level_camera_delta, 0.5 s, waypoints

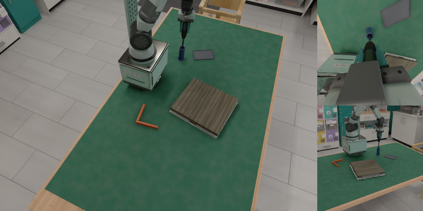R 164 863 1159, 0 100 -2, 99 0 -15, 34. Camera 1108, 0 83 56, 100 0 0

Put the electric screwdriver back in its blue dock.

R501558499500500500491
